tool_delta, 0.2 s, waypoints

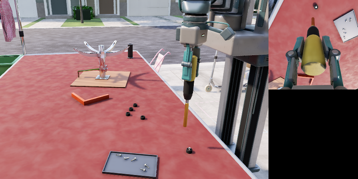R 162 206 660, 0 100 -1, -61 -1 -79, 34. Base. Camera 456, 0 36 93, 100 0 0

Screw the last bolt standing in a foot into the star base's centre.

R526512522500500499486
